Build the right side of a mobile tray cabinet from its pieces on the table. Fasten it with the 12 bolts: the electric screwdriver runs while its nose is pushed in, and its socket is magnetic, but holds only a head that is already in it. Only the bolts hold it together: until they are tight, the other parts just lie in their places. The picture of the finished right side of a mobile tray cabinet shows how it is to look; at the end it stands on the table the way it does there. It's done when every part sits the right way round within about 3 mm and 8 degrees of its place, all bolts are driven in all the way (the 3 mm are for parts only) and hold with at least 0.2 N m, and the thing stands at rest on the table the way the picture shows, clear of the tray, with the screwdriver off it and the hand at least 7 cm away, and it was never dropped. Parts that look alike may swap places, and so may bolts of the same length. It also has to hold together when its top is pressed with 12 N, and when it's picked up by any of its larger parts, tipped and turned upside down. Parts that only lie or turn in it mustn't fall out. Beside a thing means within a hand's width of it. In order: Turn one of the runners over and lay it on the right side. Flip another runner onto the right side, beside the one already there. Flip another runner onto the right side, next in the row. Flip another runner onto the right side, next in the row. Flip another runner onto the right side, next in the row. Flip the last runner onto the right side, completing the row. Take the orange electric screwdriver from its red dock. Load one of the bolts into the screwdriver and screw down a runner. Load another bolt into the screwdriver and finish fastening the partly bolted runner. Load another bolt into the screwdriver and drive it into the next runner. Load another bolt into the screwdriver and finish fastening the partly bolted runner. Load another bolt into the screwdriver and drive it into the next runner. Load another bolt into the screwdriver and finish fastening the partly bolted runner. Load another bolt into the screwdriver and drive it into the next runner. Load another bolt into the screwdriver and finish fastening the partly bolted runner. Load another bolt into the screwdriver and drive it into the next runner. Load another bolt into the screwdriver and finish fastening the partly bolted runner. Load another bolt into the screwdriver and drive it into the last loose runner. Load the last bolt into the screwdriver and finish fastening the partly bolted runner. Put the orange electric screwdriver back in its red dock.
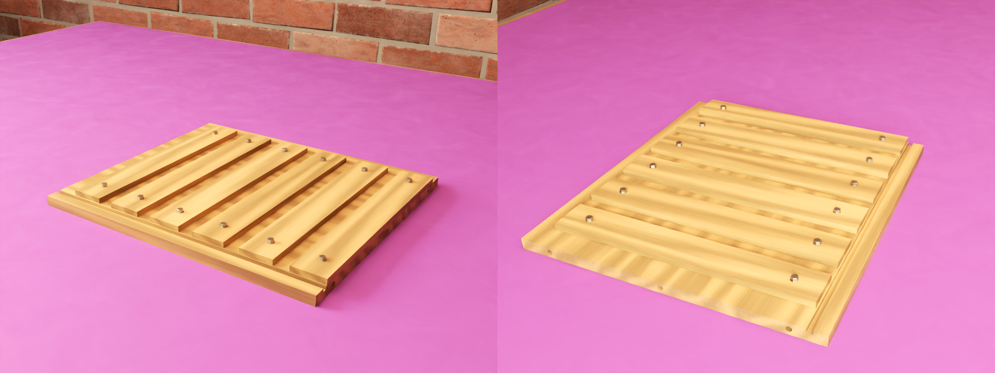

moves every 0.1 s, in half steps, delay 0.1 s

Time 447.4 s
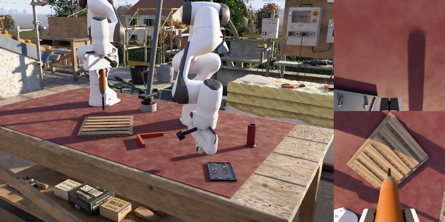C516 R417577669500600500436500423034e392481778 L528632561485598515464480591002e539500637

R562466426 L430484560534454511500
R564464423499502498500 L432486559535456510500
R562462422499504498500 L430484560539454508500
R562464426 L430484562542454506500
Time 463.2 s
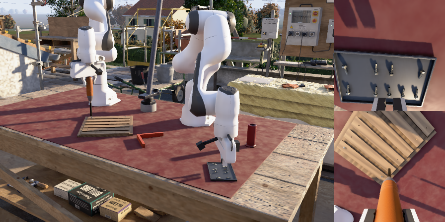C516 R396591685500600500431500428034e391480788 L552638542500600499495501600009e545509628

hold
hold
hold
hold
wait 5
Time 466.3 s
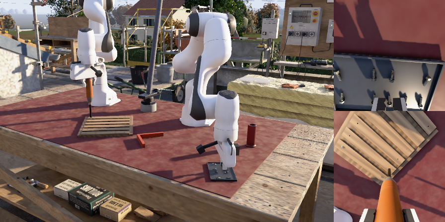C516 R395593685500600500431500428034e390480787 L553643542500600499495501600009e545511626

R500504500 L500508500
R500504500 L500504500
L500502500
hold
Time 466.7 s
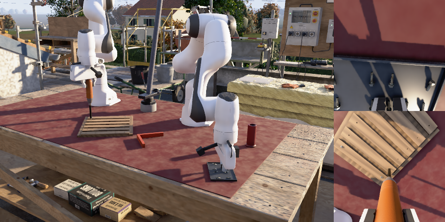C516 R395594685500600500431500428034e390480786 L552644542500600499495501600009e546513625

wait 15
R499500503
R499498503
R497498502
R496498497
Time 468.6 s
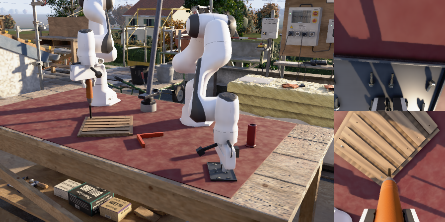C516 R395594686501600500431500428034e390480786 L553644542500600499495501600009e546513625

R498498497
R503500496500500500500
R503500498
R504500500
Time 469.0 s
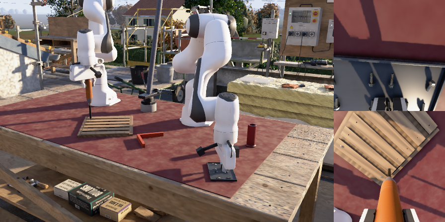C516 R394594685501600500431500428034e390480785 L553644542500600499495501600009e546513625

R504498503
hold
R499498503
R497500504
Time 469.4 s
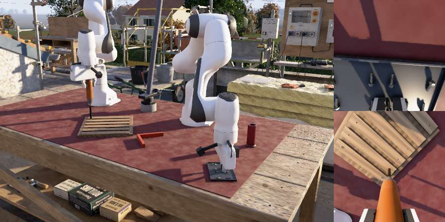C516 R395594685500600499431500428034e390480786 L553644542500600499495501600009e546513625

R497500502
R497500499
R501500497
hold
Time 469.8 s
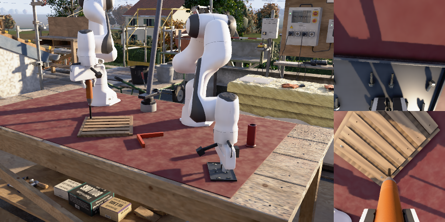C516 R394595686501600499431500427034e390480786 L553644542500600499495501600009e546513625

hold
hold
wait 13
R500502500
R500508500
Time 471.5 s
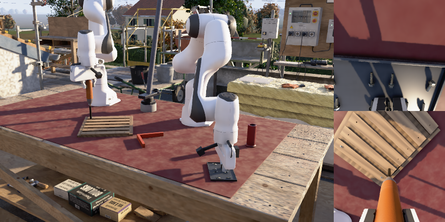C516 R395595685501600500431500427034e390480785 L553644542500600499495501600009e546513625

R500510500
R500510500
R500510500
R500508500
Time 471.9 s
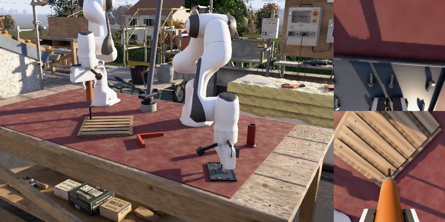C516 R395597685500600500431500428034e390480784 L553644542500600499495501600009e546513625

hold
hold
R501508502
hold
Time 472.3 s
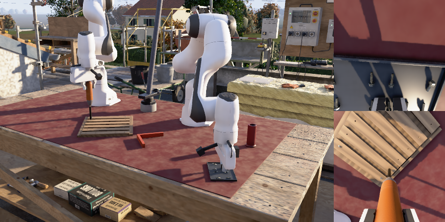C516 R395597685500600500431500428034e390480784 L553644542500600499495501600009e546513625

R500508500
R500508500
hold
hold
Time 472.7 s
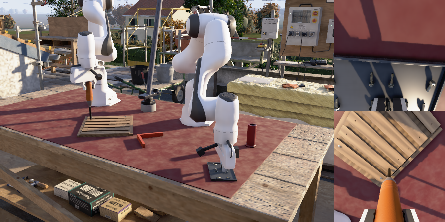C516 R395597685500600500431500427034e390480783 L553644542500600499495501600009e546513625

hold
R501508502
hold
hold
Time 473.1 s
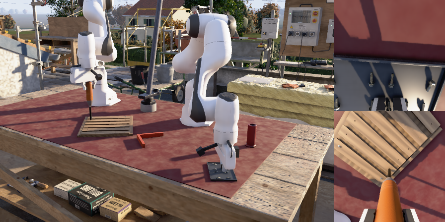C516 R395597685500600500431500428034e390480783 L553644542500600499495501600009e546513625

R500508500
hold
hold
hold
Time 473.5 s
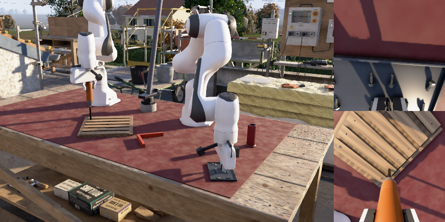C516 R395597685500600500431500427034e390480783 L553644542500600499495501600009e546513625

R501508502
R501510502
hold
hold
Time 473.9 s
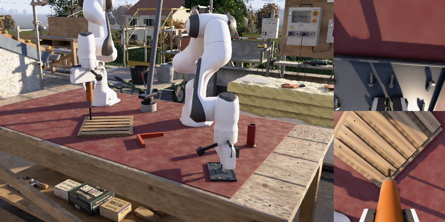C516 R395598685500600500431500427034e390480783 L553644542500600499495501600009e546513625

hold
hold
hold
hold
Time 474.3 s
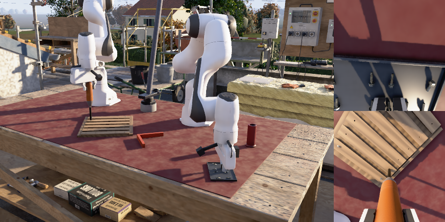C516 R395598685500600500431500427034e390480783 L553644542500600499495501600009e546513625

hold
R500508500
R500510500
hold
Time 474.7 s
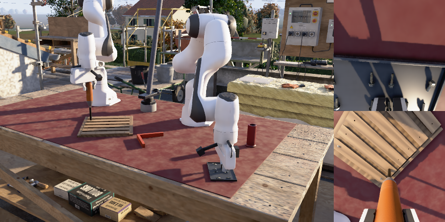C516 R395598685500600500431500427034e390480783 L553644542500600499495501600009e546513625

R499508503
hold
hold
hold
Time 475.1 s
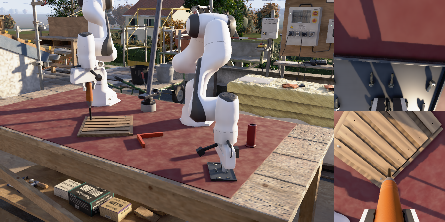C516 R395598685500600500431500427034e390480783 L553644542500600499495501600009e546513625

R500508500
hold
hold
R501508502
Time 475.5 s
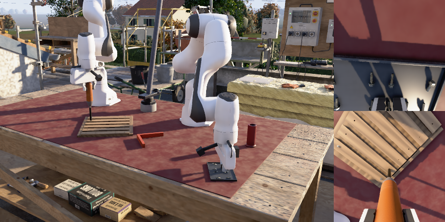C516 R395598685500600500431500427034e390480782 L553644542500600499495501600009e546513625

hold
hold
hold
hold
